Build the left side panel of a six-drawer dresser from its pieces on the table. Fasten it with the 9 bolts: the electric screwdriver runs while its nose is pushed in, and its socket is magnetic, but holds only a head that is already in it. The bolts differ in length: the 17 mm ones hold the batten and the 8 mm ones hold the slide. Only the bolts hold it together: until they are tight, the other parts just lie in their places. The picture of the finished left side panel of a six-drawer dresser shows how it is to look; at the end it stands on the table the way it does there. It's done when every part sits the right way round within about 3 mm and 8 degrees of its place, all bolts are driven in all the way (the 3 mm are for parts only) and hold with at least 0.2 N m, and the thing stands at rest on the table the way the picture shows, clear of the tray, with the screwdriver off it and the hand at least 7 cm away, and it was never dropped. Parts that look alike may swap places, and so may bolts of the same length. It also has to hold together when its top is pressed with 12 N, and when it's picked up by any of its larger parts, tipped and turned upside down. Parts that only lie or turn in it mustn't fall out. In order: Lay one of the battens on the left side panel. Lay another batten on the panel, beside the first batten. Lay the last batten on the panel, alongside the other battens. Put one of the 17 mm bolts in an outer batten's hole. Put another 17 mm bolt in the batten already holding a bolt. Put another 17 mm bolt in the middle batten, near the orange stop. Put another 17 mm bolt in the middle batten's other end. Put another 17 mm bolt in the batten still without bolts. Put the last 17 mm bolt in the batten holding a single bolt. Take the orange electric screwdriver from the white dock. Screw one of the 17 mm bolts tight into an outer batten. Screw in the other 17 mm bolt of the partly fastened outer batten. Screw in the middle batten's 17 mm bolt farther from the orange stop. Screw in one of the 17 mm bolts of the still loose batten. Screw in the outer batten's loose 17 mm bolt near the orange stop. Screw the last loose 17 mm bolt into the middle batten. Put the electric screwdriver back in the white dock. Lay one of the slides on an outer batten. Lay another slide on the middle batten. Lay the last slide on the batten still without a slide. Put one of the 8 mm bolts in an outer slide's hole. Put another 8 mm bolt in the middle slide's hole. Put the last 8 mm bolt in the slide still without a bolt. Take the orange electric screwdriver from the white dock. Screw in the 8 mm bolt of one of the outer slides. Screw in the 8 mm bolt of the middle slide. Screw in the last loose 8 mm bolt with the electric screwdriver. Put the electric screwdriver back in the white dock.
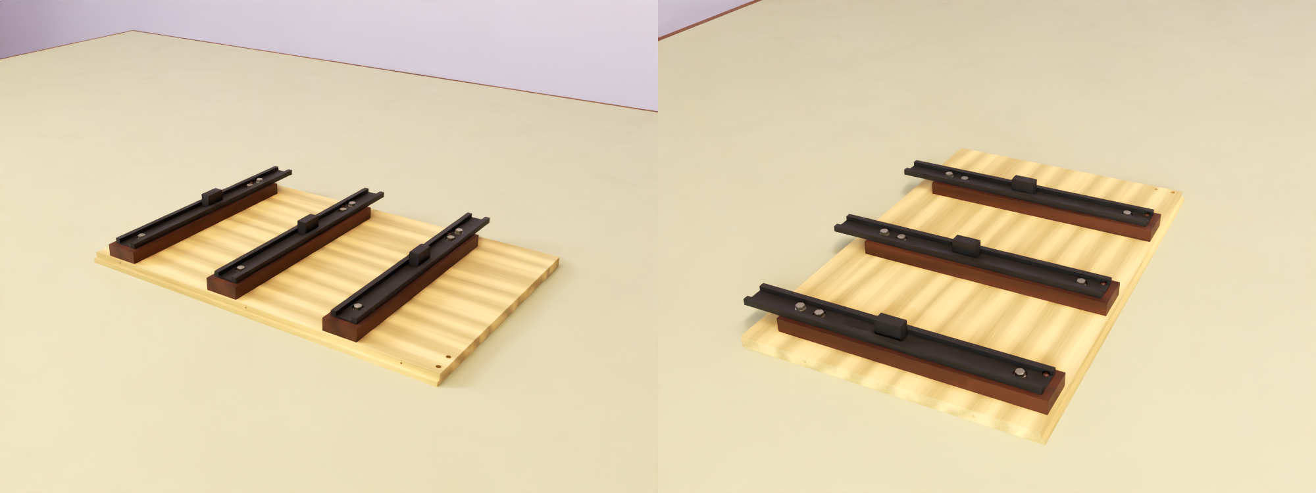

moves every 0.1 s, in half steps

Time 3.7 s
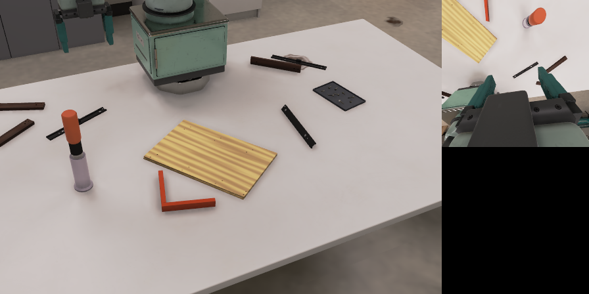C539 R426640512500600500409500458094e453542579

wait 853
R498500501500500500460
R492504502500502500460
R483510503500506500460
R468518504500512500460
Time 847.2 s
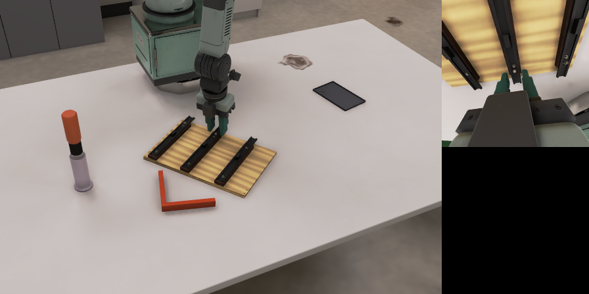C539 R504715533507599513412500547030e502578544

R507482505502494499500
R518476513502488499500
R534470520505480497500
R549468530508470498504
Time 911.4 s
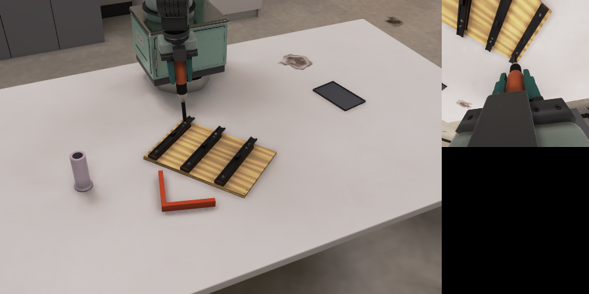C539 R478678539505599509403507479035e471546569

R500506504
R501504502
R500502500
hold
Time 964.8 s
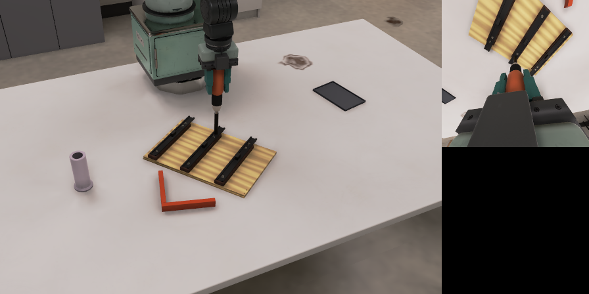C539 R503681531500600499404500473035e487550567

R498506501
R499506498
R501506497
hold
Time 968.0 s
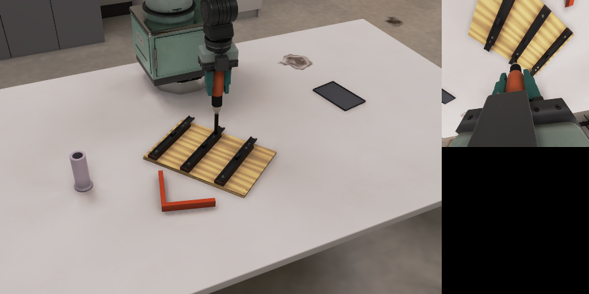C539 R503681531500600500404500474035e487551566

hold
hold
hold
R500506500
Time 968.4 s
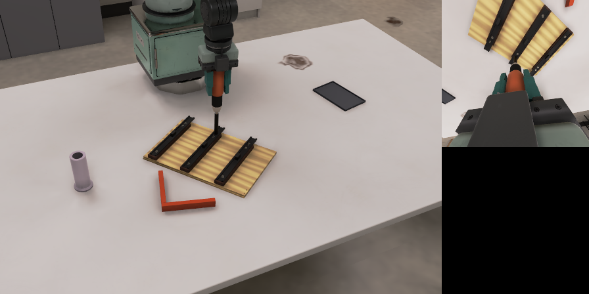C539 R503681531500600500404500474035e487551566

R500502500
R495500496503500498500
R491498489509500495500
R487500480516500491500
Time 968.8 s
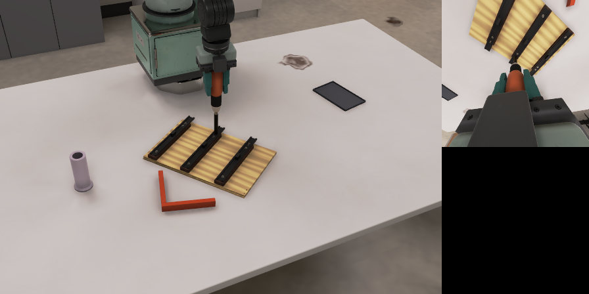C539 R502680529503600505404504473035e484551564

R485504474519498489500
R484506472521498488500
R484506472521500488500e470530455
R484508475521502488500
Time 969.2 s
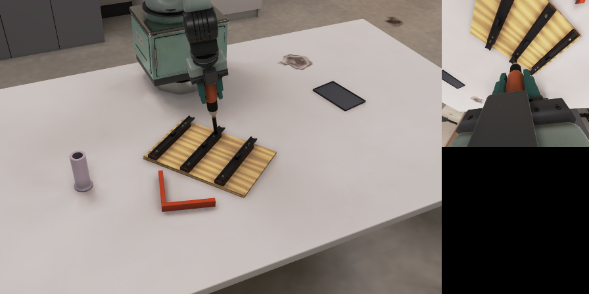C539 R499681523512597522405518475035e476556554

R484510475521502488500
R484510475519500489500
R487508480517500493500
R492500486510502497500
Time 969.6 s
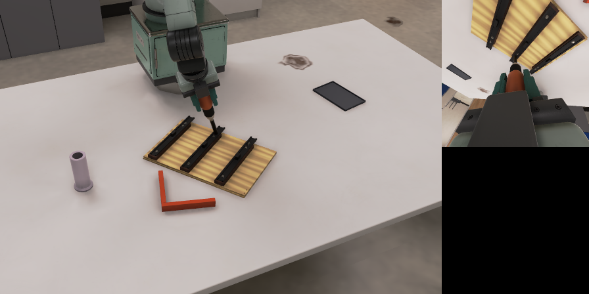C539 R496683518520592535406528479035e470564545

R495492491
R497488495
R500490496
R501494497
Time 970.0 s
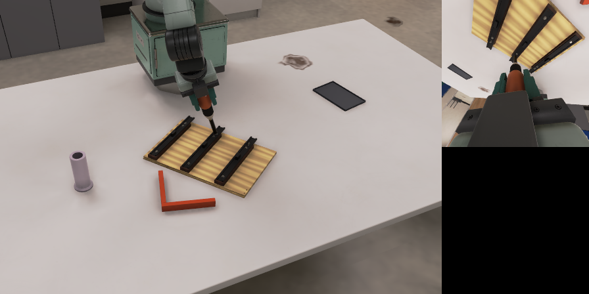C539 R496682517519592535406528479035e469564545

hold
R500498500502500499500
hold
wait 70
R502494499
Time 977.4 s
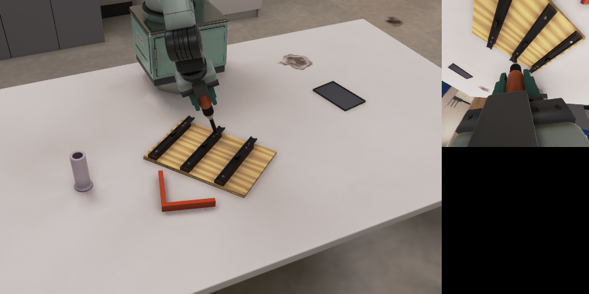C539 R496682517520591536406528479035e469564545

R504490500498500501500
R514484501493498504500
R527480503490498506500
R541474504483500507500
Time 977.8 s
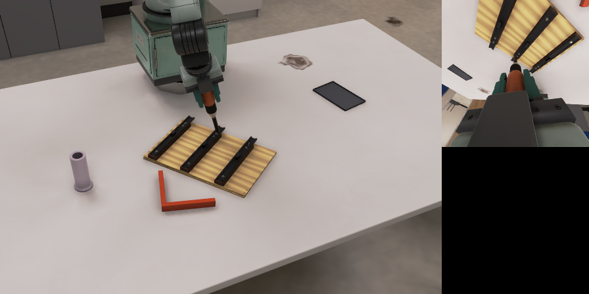C539 R499679517517593531406525477035e472561548

R551470506478500510500
R562472509474500515500
R572476510470502516500
R573484512472502516500
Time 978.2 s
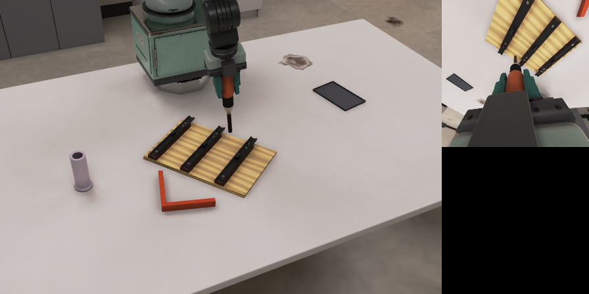C539 R512674519508599513404511475035e483554559

R573492512472502516500
R565500510476504514500
R553504509479504512500
R532508505486502508500
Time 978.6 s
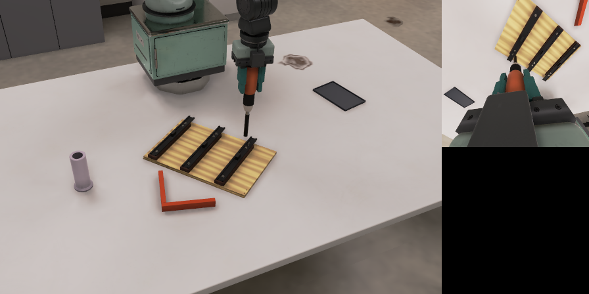C539 R525673521498600495403497476035e497553568

R522510502491500505500
R511508499
R503506498
hold
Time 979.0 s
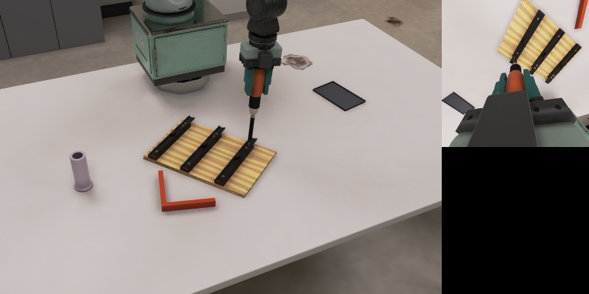C539 R528675521496599491403494477035e501554569

hold
hold
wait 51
R501500502
R501502502
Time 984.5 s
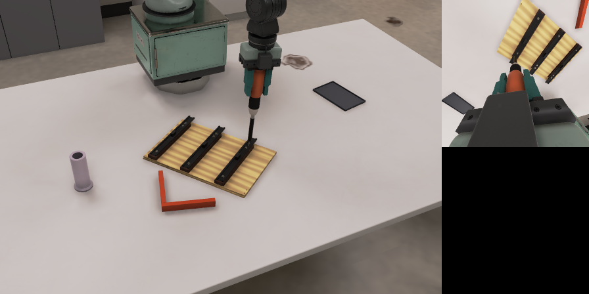C539 R528676521496599491403494477035e501554569

R499506503
R500508504
R501508506
R500506504
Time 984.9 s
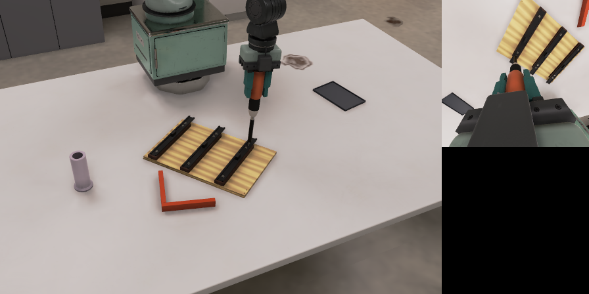C539 R528678522496599491403494477035e502555569

R498504501
R500504500
R500502500
R500500500
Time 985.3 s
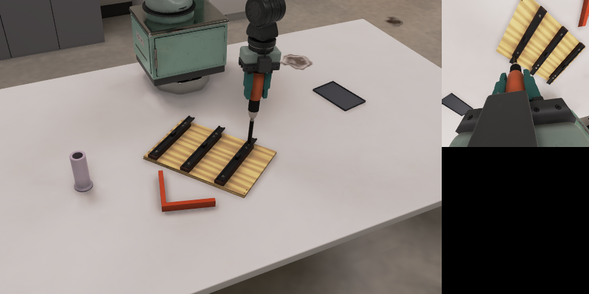C539 R528679522496599491403494477035e503555568

hold
R500500500
hold
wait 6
R500500500
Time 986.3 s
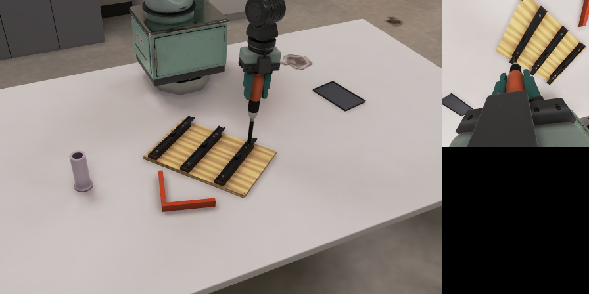C539 R528679522496599491403494477035e503555568

hold
hold
hold
hold
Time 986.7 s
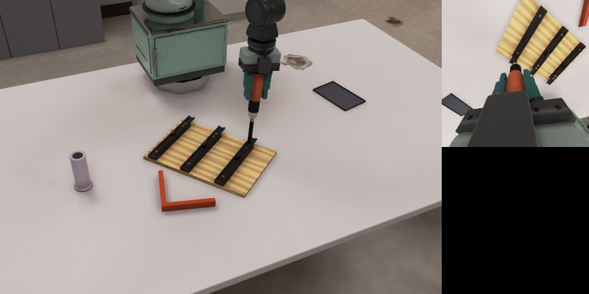C539 R528679522496600491403494477035e503556568

hold
hold
hold
hold
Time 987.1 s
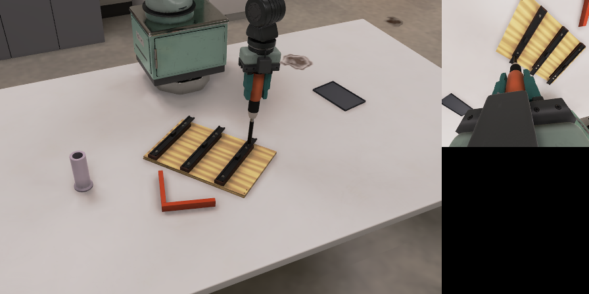C539 R528679522496600491403494477035e503556568

hold
hold
hold
hold
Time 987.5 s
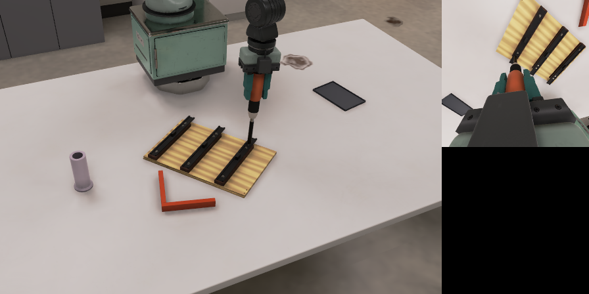C539 R528679522496600491403494477035e503556568

hold
hold
hold
hold
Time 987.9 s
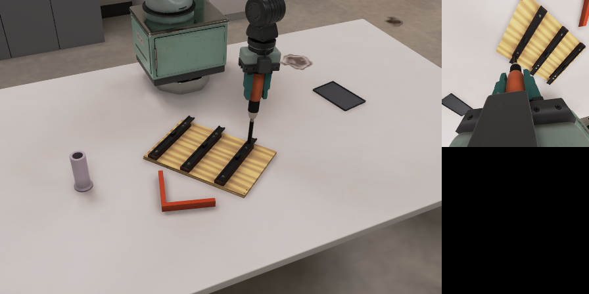C539 R528679522496600491403494477035e503556568

hold
hold
R500500500
hold
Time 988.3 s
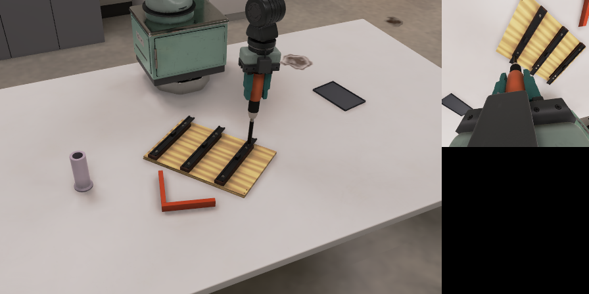C539 R528679522496600491403494477035e503556568

hold
hold
hold
hold
